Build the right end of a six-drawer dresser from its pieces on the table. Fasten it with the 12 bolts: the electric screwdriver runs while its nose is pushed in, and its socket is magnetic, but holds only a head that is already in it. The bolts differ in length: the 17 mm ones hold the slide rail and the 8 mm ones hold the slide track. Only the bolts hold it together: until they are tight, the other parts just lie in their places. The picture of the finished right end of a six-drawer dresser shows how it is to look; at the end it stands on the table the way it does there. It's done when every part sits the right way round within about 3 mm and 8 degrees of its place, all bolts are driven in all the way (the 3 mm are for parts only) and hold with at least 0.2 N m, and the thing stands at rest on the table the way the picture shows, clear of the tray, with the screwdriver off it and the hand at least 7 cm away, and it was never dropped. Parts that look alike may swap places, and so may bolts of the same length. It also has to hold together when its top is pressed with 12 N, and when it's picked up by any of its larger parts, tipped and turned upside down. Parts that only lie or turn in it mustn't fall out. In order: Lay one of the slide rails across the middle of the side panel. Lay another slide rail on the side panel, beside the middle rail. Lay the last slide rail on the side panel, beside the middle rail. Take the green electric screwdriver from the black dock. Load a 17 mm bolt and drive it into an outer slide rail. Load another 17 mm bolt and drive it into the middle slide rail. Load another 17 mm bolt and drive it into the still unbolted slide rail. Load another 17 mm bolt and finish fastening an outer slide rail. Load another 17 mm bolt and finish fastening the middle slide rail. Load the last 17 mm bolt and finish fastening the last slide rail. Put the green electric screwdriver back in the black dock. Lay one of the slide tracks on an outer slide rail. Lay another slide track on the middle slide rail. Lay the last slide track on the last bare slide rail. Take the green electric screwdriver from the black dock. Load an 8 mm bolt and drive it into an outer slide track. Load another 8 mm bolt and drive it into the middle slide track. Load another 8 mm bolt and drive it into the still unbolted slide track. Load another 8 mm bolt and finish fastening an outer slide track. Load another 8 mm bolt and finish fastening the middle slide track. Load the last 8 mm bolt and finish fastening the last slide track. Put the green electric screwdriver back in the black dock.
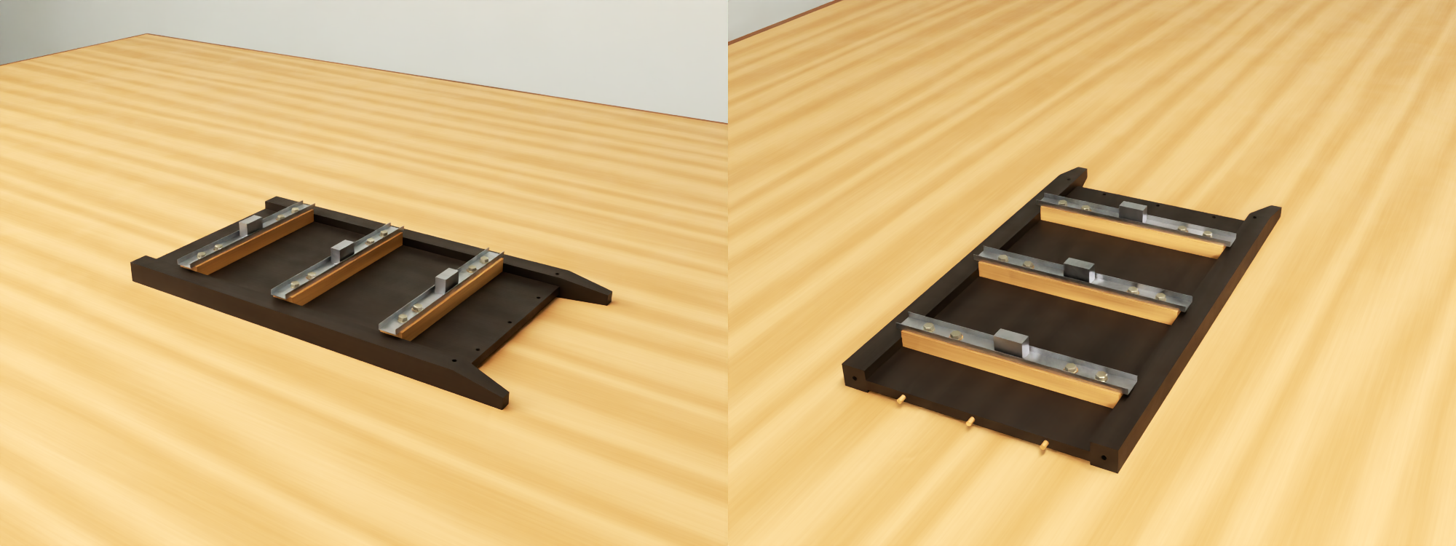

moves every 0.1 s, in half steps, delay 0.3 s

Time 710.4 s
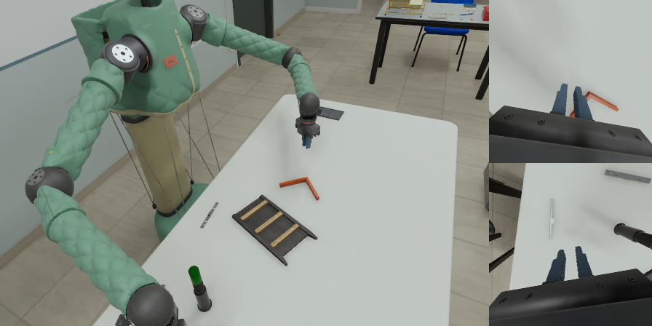C541 R441707316500600501493499600020e351646406 L552723531499600499552500415014e547671658

R495530466496522501500
R495512486
hold
hold
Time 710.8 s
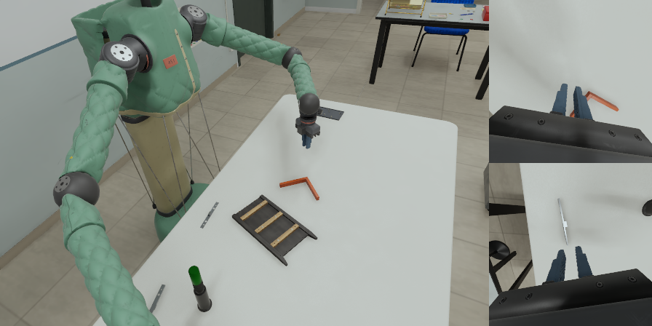C541 R440719302501600501521499598020e368651407 L552723531499600499552500415014e547671658

hold
hold
hold
R499498506
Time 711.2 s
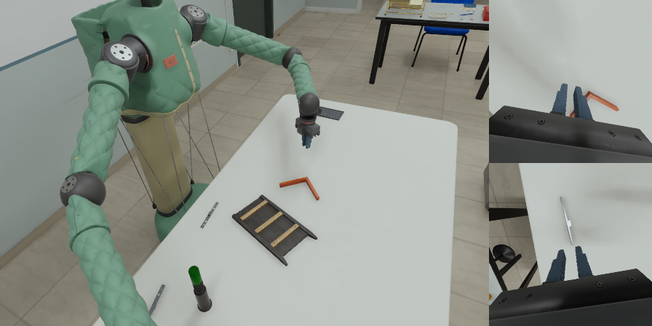C541 R439721299500600500525500597020e370652407 L552723531499600499552500415014e547671659

R498502504 L500496503
R498508504e538514501 Le502510486
R498516504e537524500 Le505518486
R498526504e536534501 L498496501e507524485
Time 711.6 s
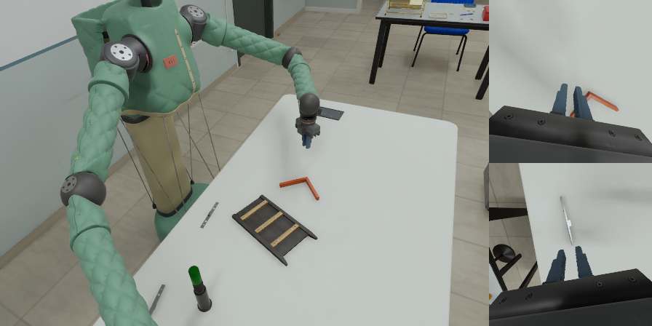C541 R440721299500600500525500597020e370652407 L552723531499600499552500415014e547671659

R498530504500502500500e536538501 L498494501e508524484
R498534504e536542501 Le509526486
R496536505e534544502 Le508528487
R496534505e534542502 Le507528485
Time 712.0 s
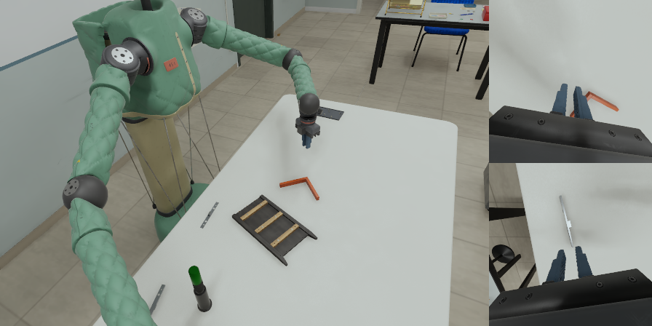C541 R440725299500600499525500597020e371656407 L552723531499600499552500415014e548673658

R498532504e534540502 Le507526485
R498530504e536540501
R498524504 L500498503
R498518504e534526502 Le504516485
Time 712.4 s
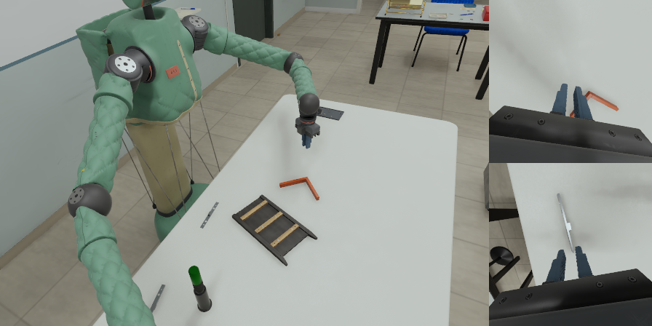C541 R440734299500600500526500597020e371664407 L552723531499600499552500415014e550678658

R498510504 L500498503
R498506504
hold
hold
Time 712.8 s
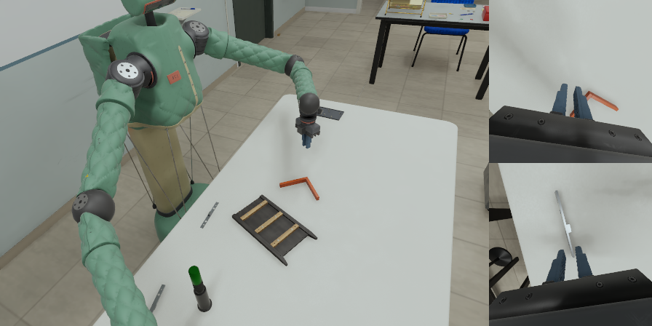C541 R440740299500600500526500597020e371670407 L552723531500600499552500415014e551682658

hold
hold
hold
hold
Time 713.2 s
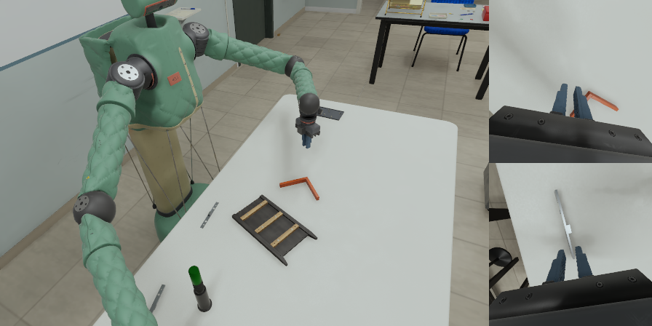C541 R440741299500600500526500597020e371671407 L552723531499600499552500415014e551682658

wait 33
R496498505
R496508505
R495520504
R497532502
R497532502500500497500
R498528504
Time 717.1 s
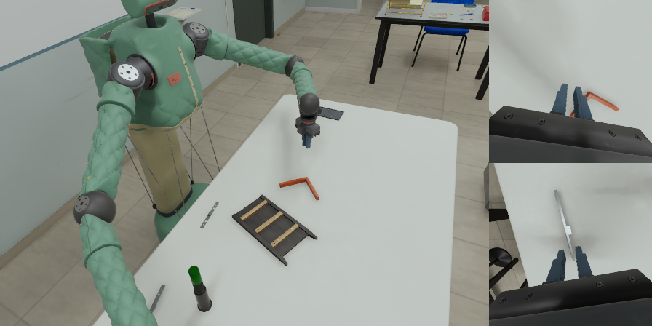C541 R439743299500600500526500597020e371671407 L552723531499600499552500415014e551683658

R495518504
R498512504
R498506504
hold
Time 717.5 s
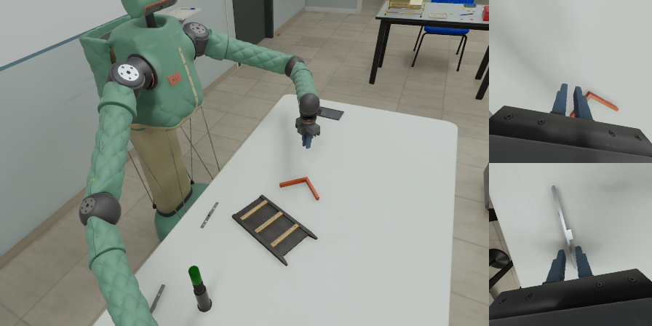C541 R439750299501600500526499597020e374674408 L552723531499600499552500415014e551683658

hold
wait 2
Re539520509
hold
hold
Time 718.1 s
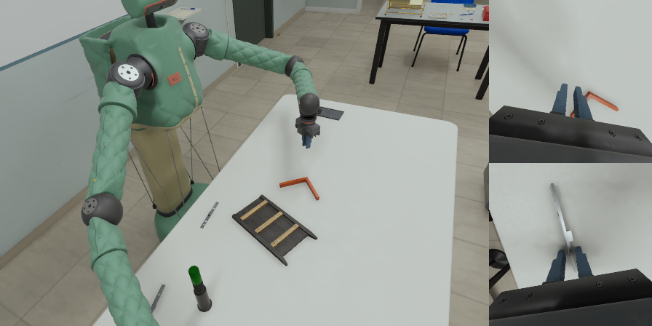C541 R439752299501600500526500597020e375675408 L552723531499600499552500415014e551683658

hold
hold
hold
hold
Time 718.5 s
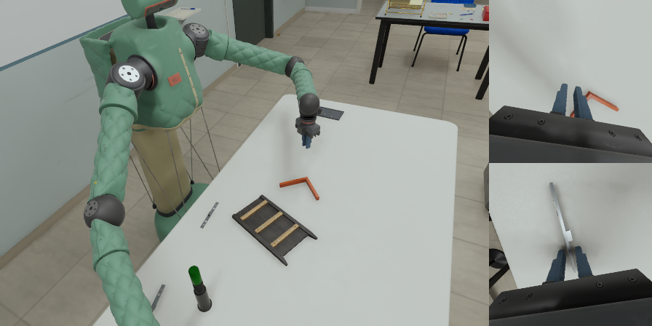C541 R439752299501600500526500597020e375678409 L552723531499600499552500415014e551683658

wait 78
R496494505498500501480
hold
R496496505500500500500
R498496504
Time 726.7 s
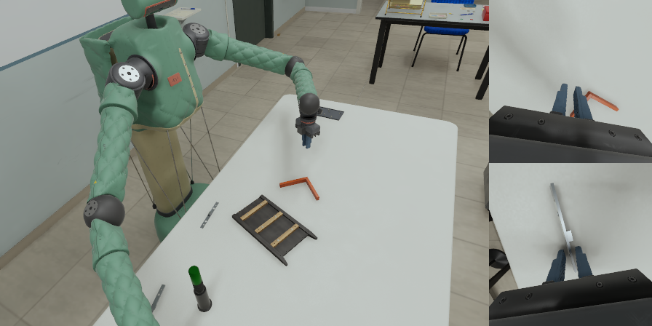C541 R439752299501600500526500597020e375678409 L552723531499600499552500415014e551683657

hold
hold
R499488506 L494488505496506501522
R499474506 L485472506486518505500
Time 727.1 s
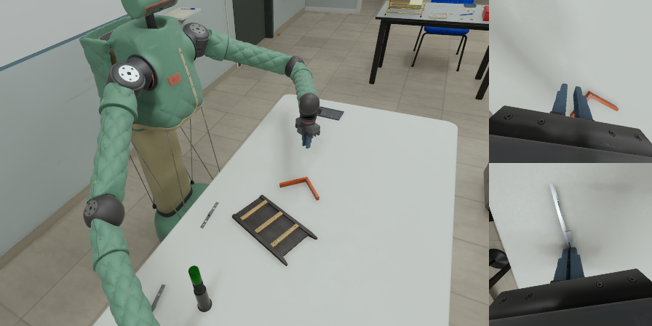C541 R439752299500600500525500597003e375678409 L552723531499600499552500415014e551683657

R496454505 L474450509477534509500
R495436506 L464424512464548512500
R494434512 L458412514456554510500
R489438523502502499500 L455410516453556507500
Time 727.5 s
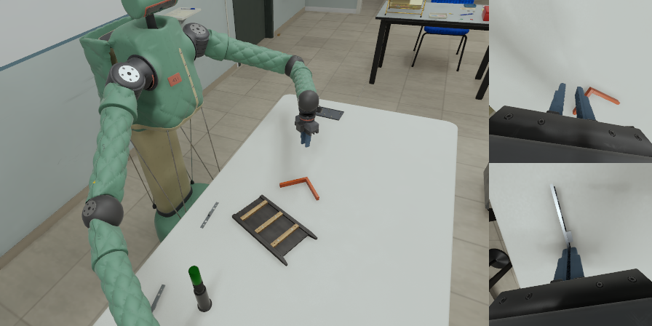C541 R439749299500600500526500597003e374677409 L550720532497600493545496411031e551683660

R483446540503502498500 L452410516451558504500
R469456563505502496500 L454410514448556501500e483502555
R462462583509502496500 L455412516448552496500
R457462589509502496500 L458414514448546494500
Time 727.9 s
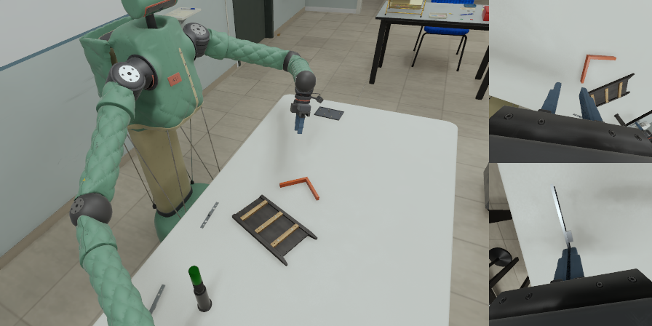C541 R438737302501600500526500596003e367674407 L542702534484593467509468406036e549682673

R457464594509502496500e404466509 L460434507455538493500
R459466595511502494500 L468462497466526495500
R457468594511502494500 L474492482478516497500
R455466591511502494500 L479516471489508498500
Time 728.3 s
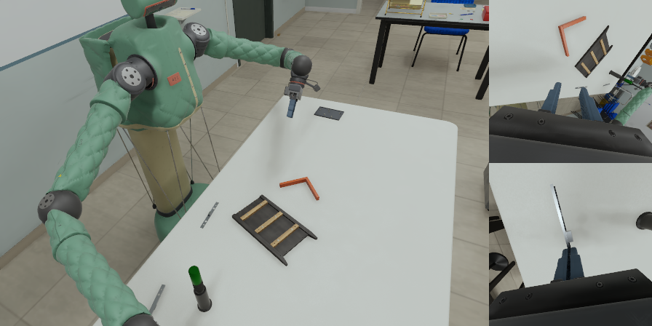C541 R430729318503600504527495596003e344670409 L532684537471577444476437426036e544682686

R451464588509502496500 L480528470
R452466590509504496500 L483524477
R453466592509504496500 L489516488
R456466592509502496500e470364517 L495508496
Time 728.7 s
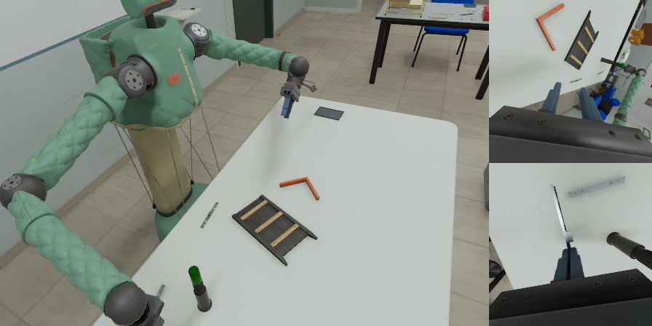C541 R422723337506599510529488595003e323654411 L527684532466570437467429438036e542687687

R460464594509502496500 L498502501
R473466592509502496500
R487470587509502496500
R502472588509502496500
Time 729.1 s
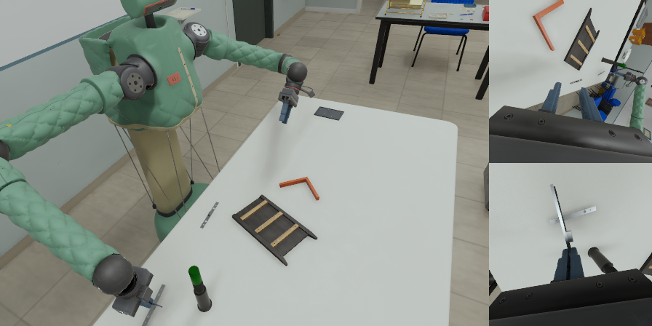C541 R413717356509598515530483594003e311620415 L526687530466570437467429438036e542690684

R515472588509502496500
R529476586509502496500
R541480589509502496500
R555484588509502496500
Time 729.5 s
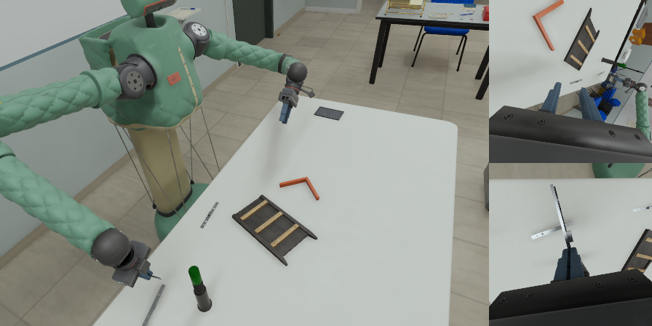C541 R411712374512597521531476592003e307601420 L525688530466570437467429438036e542690683

R564486587509502496500
R568490589509502496500
R570490588509502496500
R573490588509502496500
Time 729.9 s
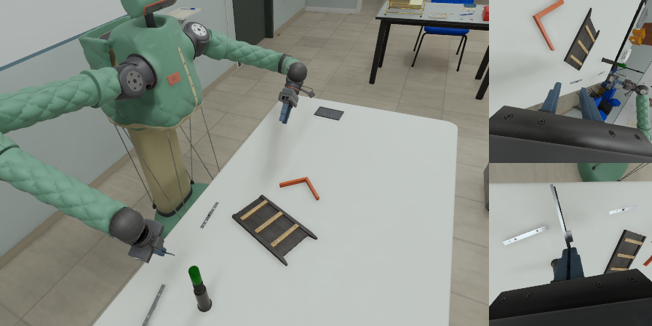C541 R421708391515595527532470590003e306600421 L526688530466570437467429438036e542690683

R571488582508502497500
R568488582508504497500
R567488584509504496500
R566490586509502496500
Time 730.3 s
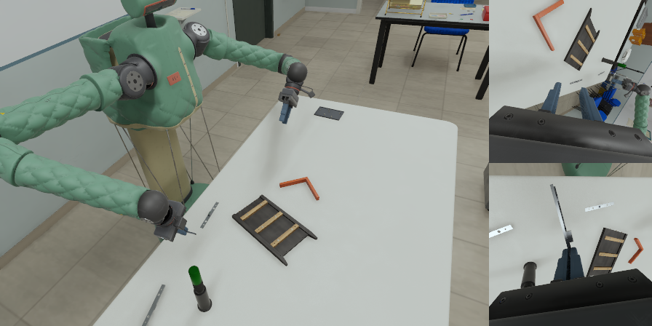C541 R436707409518593532533464587003e309611417 L526688529466570437467429438036e542690683

R567490587509502496500
R571490582508502497500e556668488
R573488583508502497500
R573490583508502497500
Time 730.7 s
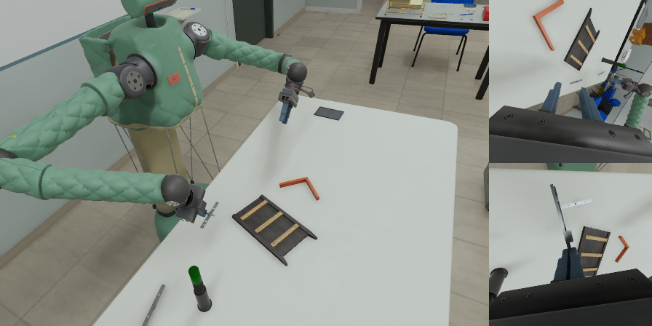C541 R450705426520591537534458584003e313631413 L526688530466570437467429438036e542690683

R572488584509502496500
R565488581509502496500
R561488582508502497500
R563490582508502497500
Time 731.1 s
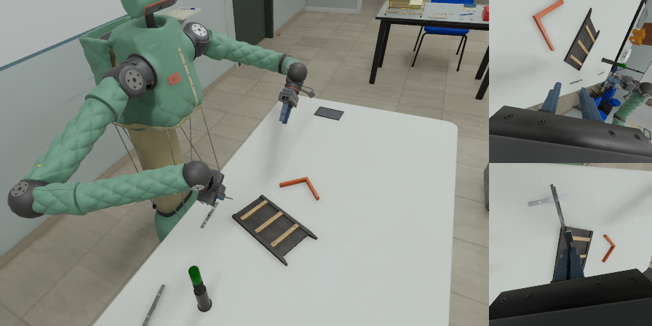C541 R466704443523588542534452581003e325661411 L526688529466570437467429438036e542690683

R569492586509502496500
R570492588509502496500
R569490586508502497500
R568486589508502497500
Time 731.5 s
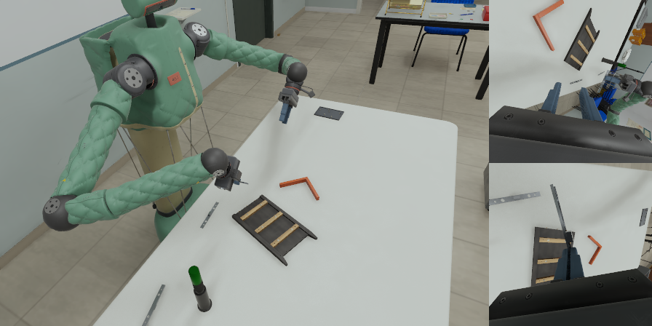C541 R480702460525585547534447578003e342679412 L526688530466570437467429438036e542690683

R570484588509502496500
R570488585509502496500
R569492580509502496500
R572492581508502497500
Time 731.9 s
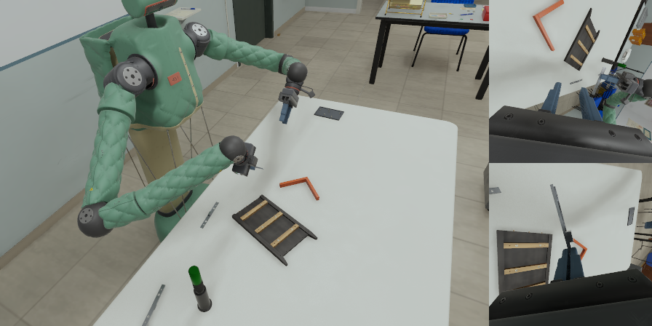C541 R494700478528581552534442574003e361693416 L526688530466570437467429438036e542690683

R571492579508502497500
R569488586509504496500
R564490587509504496500
R564488587508502497500
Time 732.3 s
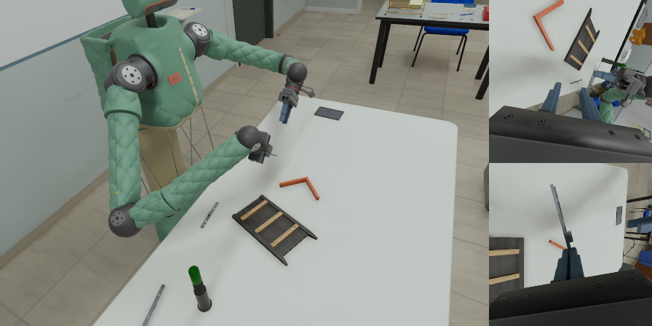C541 R509699494530577556533436570003e381703421 L526688530466570437467429438036e542690683

R565490581508502497500
R554490562508502497500
R535494544
R514494519
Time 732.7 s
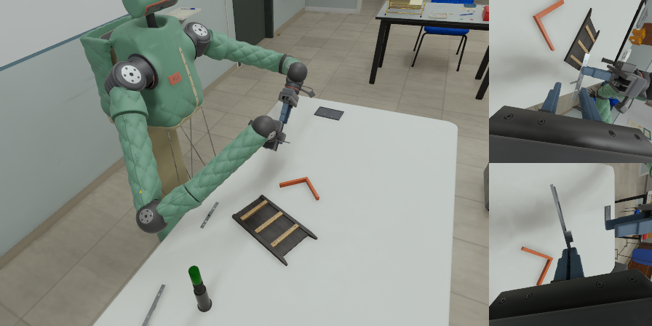C541 R524697512532573560533432565003e400710430 L526688530466570437467429438036e542690683

hold
R497496500
hold
hold
